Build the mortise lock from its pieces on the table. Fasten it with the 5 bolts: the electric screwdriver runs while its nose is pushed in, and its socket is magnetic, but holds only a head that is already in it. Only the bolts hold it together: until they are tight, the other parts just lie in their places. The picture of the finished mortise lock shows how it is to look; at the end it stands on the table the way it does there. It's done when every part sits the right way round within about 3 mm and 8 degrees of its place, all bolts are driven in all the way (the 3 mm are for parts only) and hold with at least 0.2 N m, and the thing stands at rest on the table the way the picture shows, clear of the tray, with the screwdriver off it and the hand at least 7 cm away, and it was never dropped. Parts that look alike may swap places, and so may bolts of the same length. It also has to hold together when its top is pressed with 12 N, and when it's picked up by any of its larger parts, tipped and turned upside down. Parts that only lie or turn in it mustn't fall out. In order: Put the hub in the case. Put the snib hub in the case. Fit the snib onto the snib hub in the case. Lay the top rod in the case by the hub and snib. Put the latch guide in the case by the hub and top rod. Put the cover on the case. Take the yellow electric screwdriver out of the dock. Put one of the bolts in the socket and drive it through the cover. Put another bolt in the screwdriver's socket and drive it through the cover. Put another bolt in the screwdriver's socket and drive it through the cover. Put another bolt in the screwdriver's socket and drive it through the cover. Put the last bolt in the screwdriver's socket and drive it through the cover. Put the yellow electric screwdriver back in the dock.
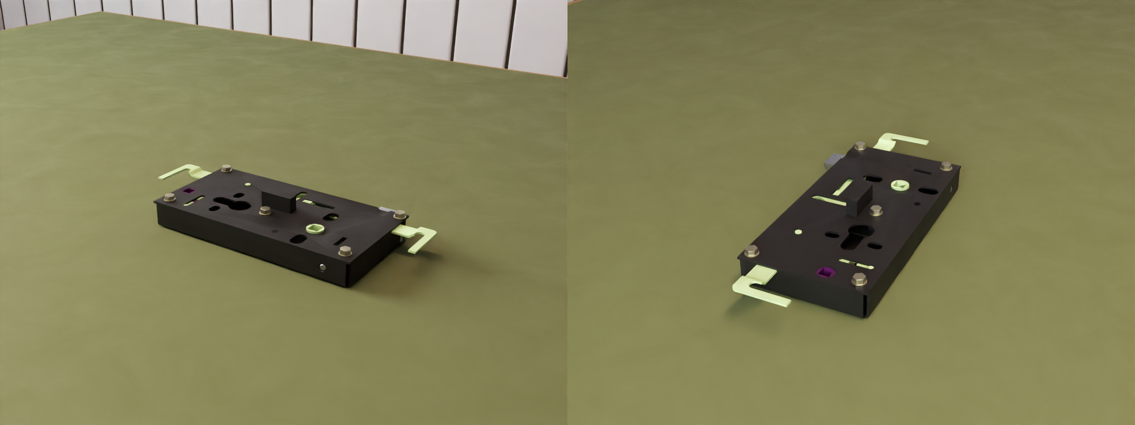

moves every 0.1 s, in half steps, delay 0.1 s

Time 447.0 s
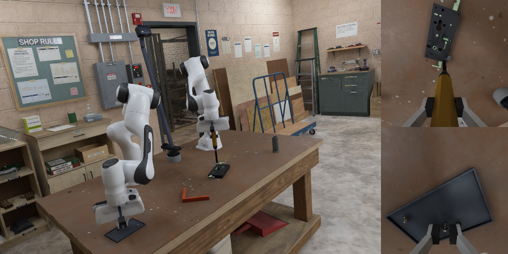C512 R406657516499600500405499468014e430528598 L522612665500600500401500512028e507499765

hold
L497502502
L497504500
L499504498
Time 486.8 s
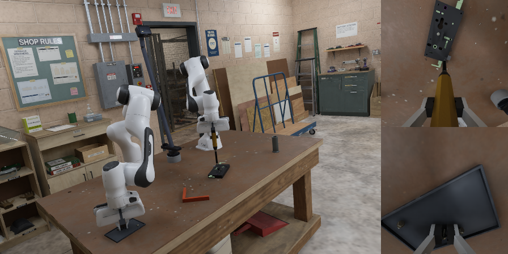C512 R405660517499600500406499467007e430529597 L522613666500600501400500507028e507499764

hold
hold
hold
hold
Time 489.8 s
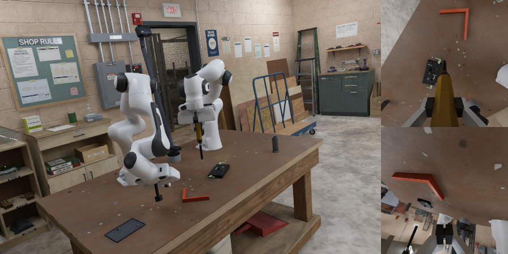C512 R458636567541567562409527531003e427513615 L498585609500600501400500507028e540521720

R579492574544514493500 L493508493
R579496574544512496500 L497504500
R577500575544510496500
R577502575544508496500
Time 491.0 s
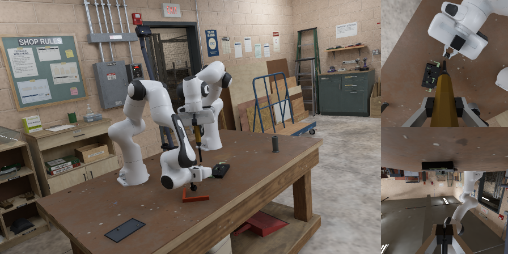C512 R496634605555513583416500555003e441523613 L497587607500600500400500507028e540522719

hold
R501500502
hold
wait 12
R502498503
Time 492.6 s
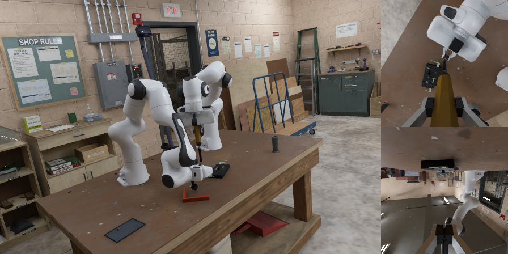C512 R497634606555513583417500556003e441523614 L497587607500600500400500508028e540522719

R503496508
R503496508
R502496503
R501494502
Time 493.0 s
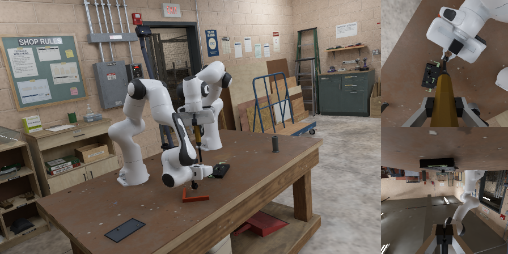C512 R497633607555513583417500556003e440522614 L497587607500600500400500507028e540522719

R501494502
R500494500
R500494500
R500492500
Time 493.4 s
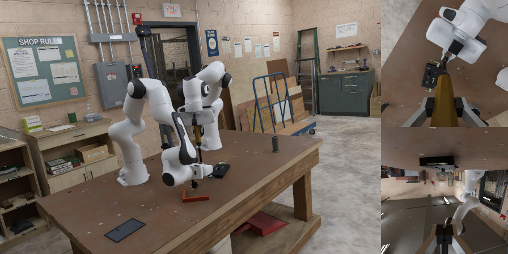C512 R497632607555513583417499556003e440521615 L497586607500600500400500507028e540522719

R500492500
R500490500
R500492500
R500492500
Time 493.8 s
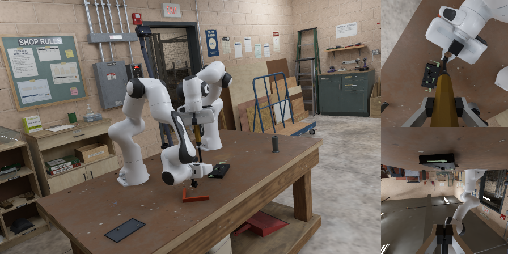C512 R497630607555513582417500556003e439520615 L497586607500600500400500507028e540522719

R500492500
hold
hold
hold
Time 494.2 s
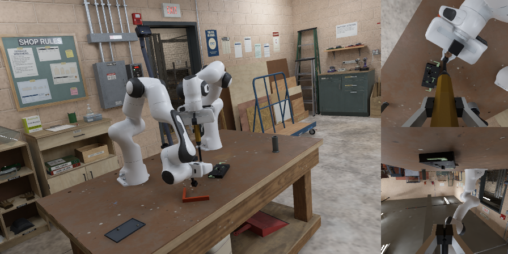C512 R497630607555513582417500556003e439520616 L497586607500600500400500507028e540522719

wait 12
R500498500500500500511
hold
R500500500
hold
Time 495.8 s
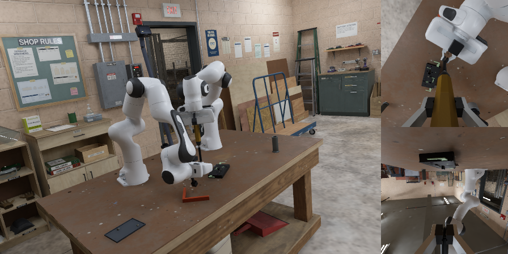C512 R497630607555513583417500556014e439520616 L497586607500600500400500508028e540522719

hold
R500502500
hold
R500504500
hold
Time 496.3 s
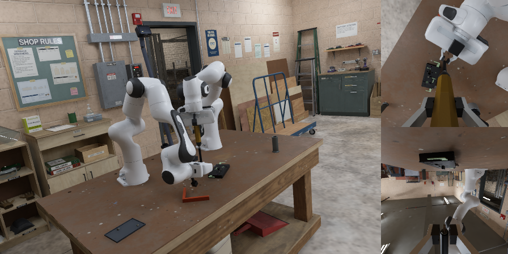C512 R498630607555513583417500556014e439520616 L497587607500600500400500507028e540522719

hold
R499500498
R498502497
R494502492
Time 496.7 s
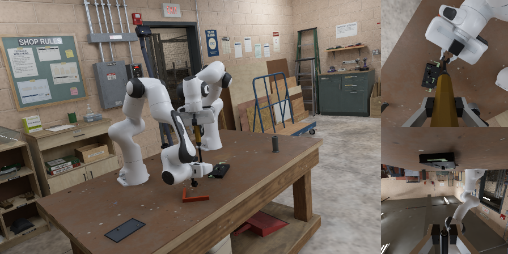C512 R497630607555513582417500556014e439520615 L497587607500600500400500507028e540522719

R490502485
R485500479499500498500
R479502471494500495500 L501500502
R475502464487498492500 L508502504
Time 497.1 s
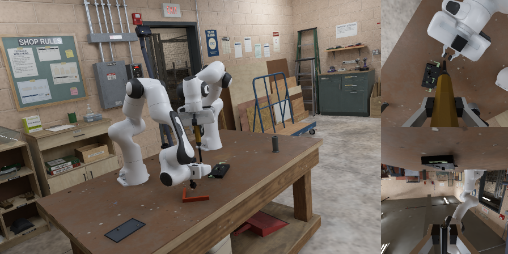C512 R494631603555514582417502556014e438521613 L497587607500600500400500508028e540522719

R467502460475494486500 L519506509
R463500455462492478500 L531512517
R458502447450488471500 L546522527
R453502443445482467500 L557530533e529482531
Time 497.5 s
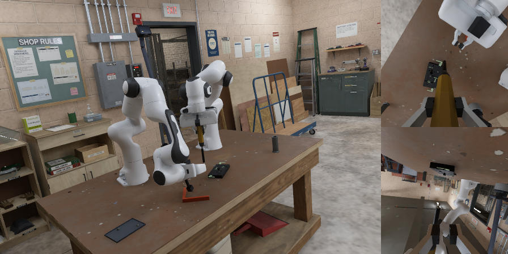C512 R486631593554526580416529546014e434518613 L503590611500600500400500508028e543519723

R448504444441478465500 L565538537
R448504444440476467500 L566546539
R448506444438472468500e480482514 L560548536
R450508442439468469500 L551548528
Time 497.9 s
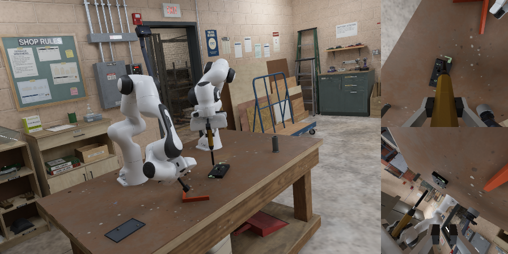C512 R476632582550544574422561516014e430515614 L515598618500600500400500508028e548516728

R449510445442462473500 L535542519
R447512445443460474500 L524536513
R448512444446458475500 L512528506
R447514442447456476500 L502520503
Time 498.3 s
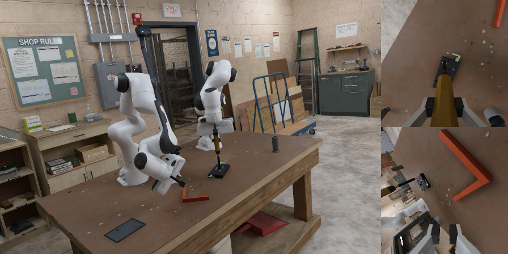C512 R465634570543564564440573466014e426512616 L523607621500600500400500507028e551515731

R447516442447452481500 L498514501
R448516444449450482500 L500508500
R448516444450446484500
R446518440452444487500
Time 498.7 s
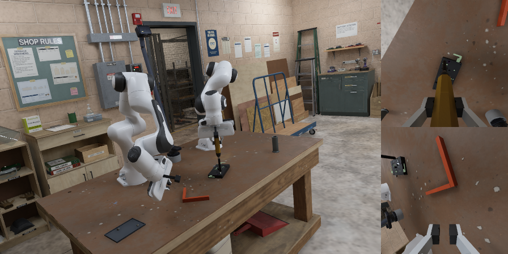C512 R452638556532582548477555420014e423511615 L523610622500600500400500507028e552516730

R446520440454442491500
R447524442457440494500
R447524442458440495500
R447526442462438498500e510512486
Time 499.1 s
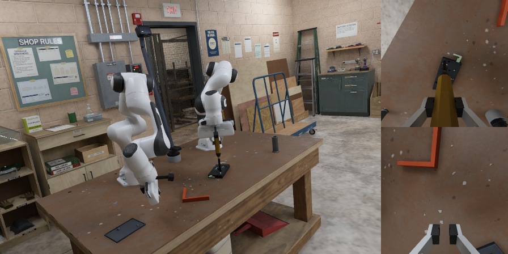C512 R441642543520593530521526406014e422512613 L523610622500600500400500507028e552516730

R447526442462436502500
R450528442465436505500
R450530442467438506500
R453534450471442508500
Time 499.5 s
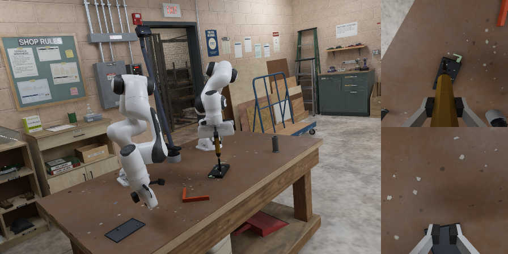C512 R430647531508599512563505423014e423515608 L523610622500600500400500507028e552516730

R461534459477454509500
R471534469484464509500
R482534481490478507500
R491530491493490505500
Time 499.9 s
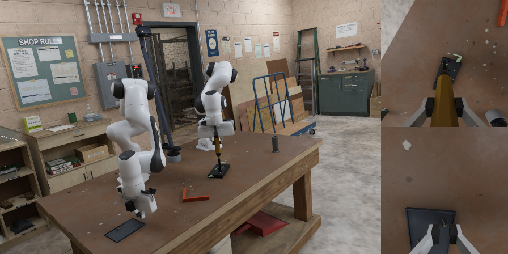C512 R423654523501600502582500443014e424520603 L523610622500600500400500507028e552516730

R498520497
R498512501
R500504500
R501502502500500500500
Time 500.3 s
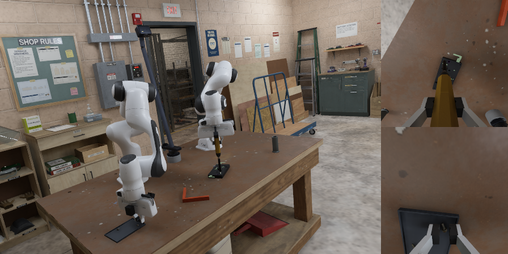C512 R423657523500600500583500444014e425522601 L523610622500600500400500507028e552516730

hold
hold
hold
hold
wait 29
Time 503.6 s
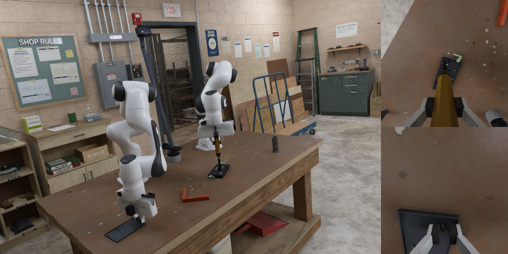C512 R423657523500600500583500444014e425522601 L523610622500600500400500507028e552516730

hold
hold
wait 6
L502504499502500499500
L502508499
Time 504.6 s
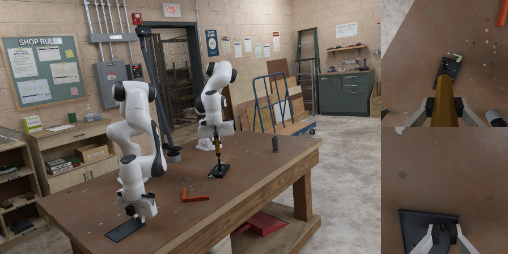C512 R423657523500600500583500444014e425522601 L523610622500600500400500507028e552516730

L502508499
L502504499
hold
L501502502
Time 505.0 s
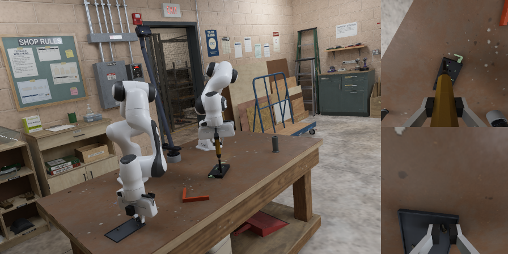C512 R423657523500600500583500444014e425522601 L523612621501600501400501507028e552517729

hold
L498500501
hold
L496500498
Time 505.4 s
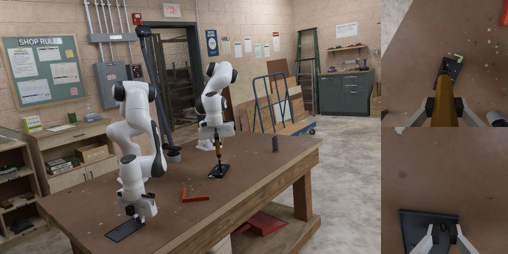C512 R423657523500600500583500444014e425522601 L523612622501600501400501507028e552517729

L500502497
L503502498
hold
L502498503
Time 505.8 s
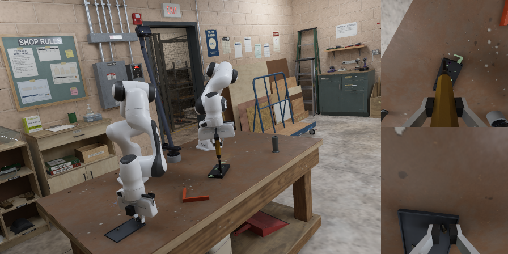C512 R423657523500600500583500444014e425522601 L523613621500600501400500507028e552518728

hold
L500500503
L497500500
L498500497
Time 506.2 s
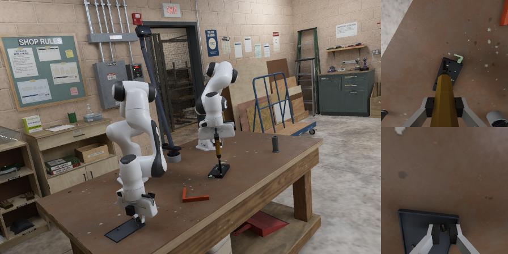C512 R423657523500600500583500444014e425522601 L523613622500600500400500507028e552517729

L500498497
L503498498
L503500500
L502500503
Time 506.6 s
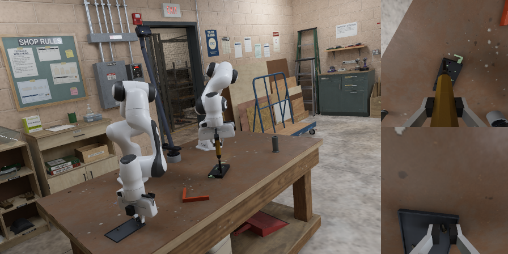C512 R423657523500600500583500444014e425522601 L523613621500600501400500507028e552518728

L498500504
L496498501
L496500498
L499500496
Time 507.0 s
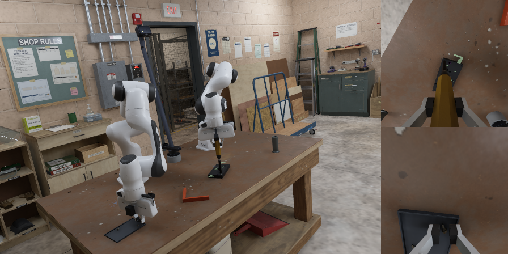C512 R423657523500600500583500444014e425522601 L523613621501600500400501507028e552517728

L502502499
hold
hold
L500498500
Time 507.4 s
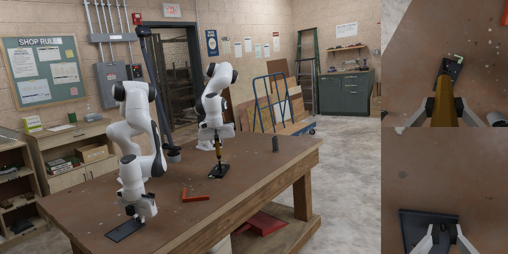C512 R423657523500600500583500444014e425522601 L523614621501600501400501507028e552518728

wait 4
L500502500
L500504500
L500506500
L501508502
L501510502
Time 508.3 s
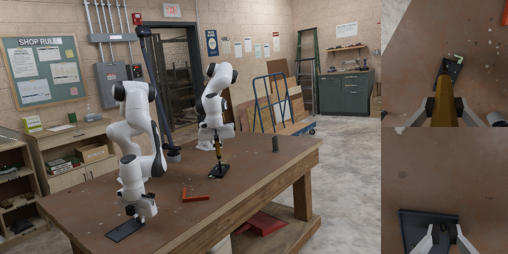C512 R423657523500600500583500444014e425522601 L523614621501600501400501507028e552518728

L501510502
L501510502
L501510502
hold
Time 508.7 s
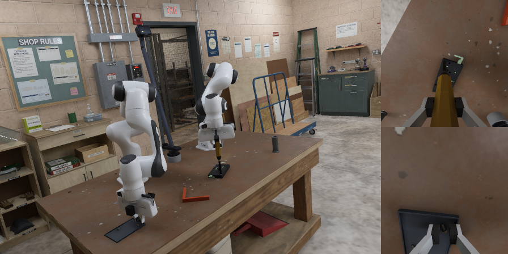C512 R423657523500600500583500444014e425522601 L523615621500600501400500507028e552518728

Le508506497
L501510502
hold
hold
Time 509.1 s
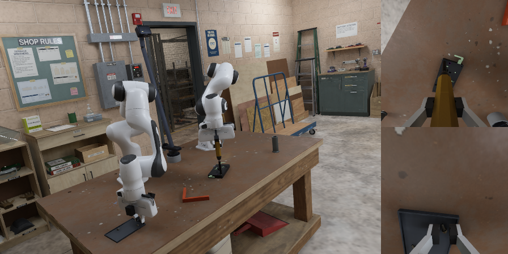C512 R423657523500600500583500444014e425522601 L523615621501600501400501507028e553519728

L501510502
hold
hold
L501510502
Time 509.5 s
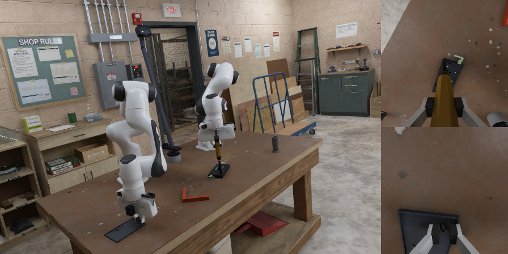C512 R423657523500600500583500444014e425522601 L523615621501600501400500507028e553519727

hold
L501512502
hold
hold
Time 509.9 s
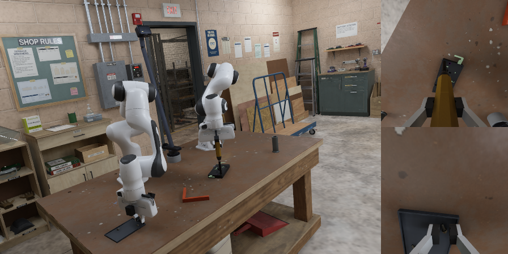C512 R423657523500600500583500444014e425522601 L523615621500600501400500507028e553519727

L501510502
hold
L501512502
hold
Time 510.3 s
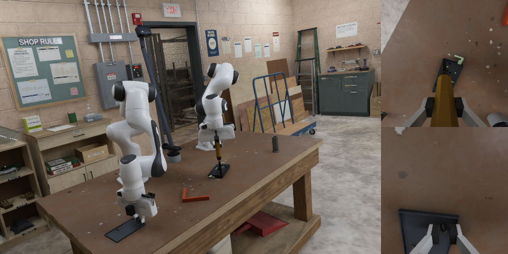C512 R423657523500600500583500444014e425522601 L523615621500600501400500507028e553519727

hold
hold
hold
hold
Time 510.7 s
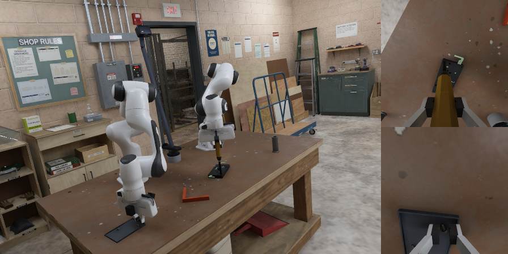C512 R423657523500600500583500444014e425522601 L523616621501600501400500507028e553519727

hold
hold
hold
hold
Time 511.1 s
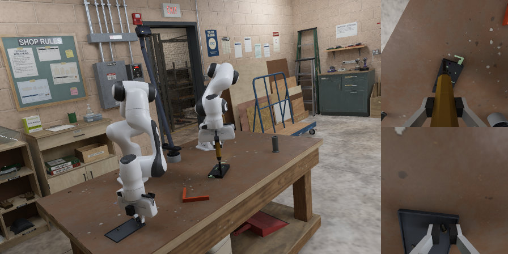C512 R423657523500600500583500444014e425522601 L523616621500600501400500507028e553519727

hold
hold
hold
hold
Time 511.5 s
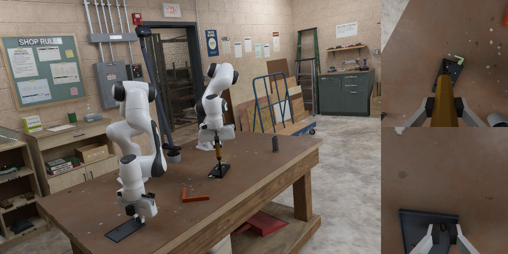C512 R423657523500600500583500444014e425522601 L523616621500600501400500507028e553519727

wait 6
L501508502500498500500
L501506502500496500500
L501504502499494498500
L501502502499494498500
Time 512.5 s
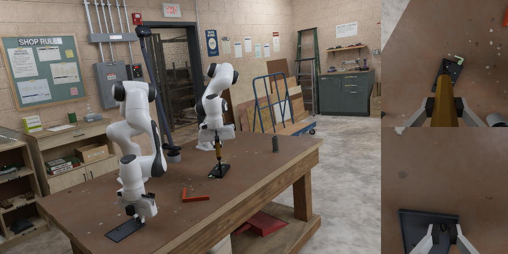C512 R423657523500600500583500444014e425522601 L523615621500600501400500505028e553519727

L501500502500496500500
L501498502500496500500
L500496500
L500494500
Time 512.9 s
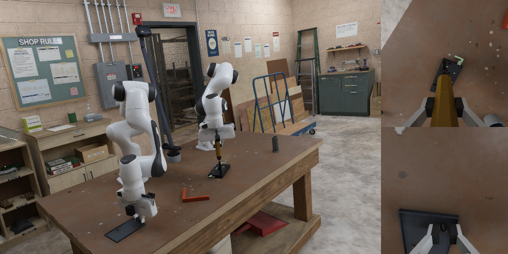C512 R423657523500600500583500444014e425522601 L523615621500600500400500502028e553518728

L500490500
L500488500
L500490500
hold
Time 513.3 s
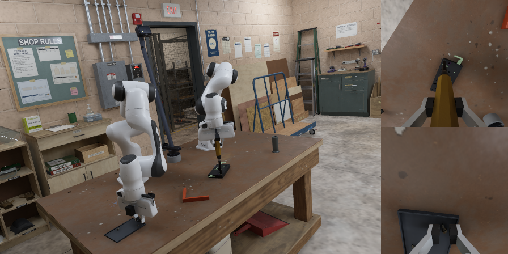C512 R423657523500600500583500444014e425522601 L523613621501600500400501502028e552518728

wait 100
R500500500500498500503
R499500498500494500500e504502499
R498502497500488500500
R498502497500482500497
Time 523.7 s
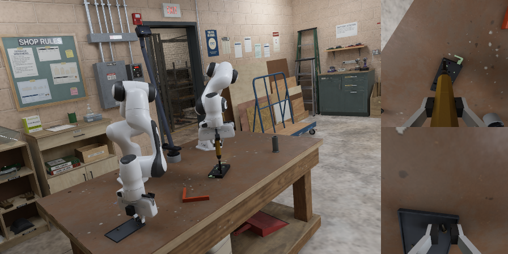C512 R423657523500600500584500446017e425522601 L523613621501600501400501502028e552518728

R495502496500476500500
R495500496500474500500
R493502497500474500497
R495502496499474498500
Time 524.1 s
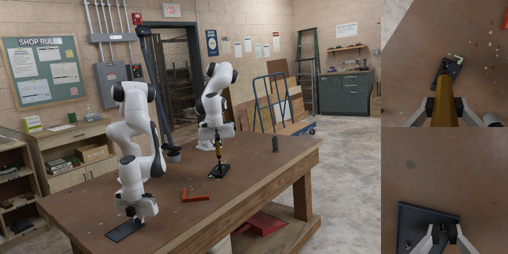C512 R422658522500600500593500463011e423522600 L523613621501600500400501502028e552518728

R495502496500474500500
R495500496500478500500
R498502497500482500500
R498504497500490500500
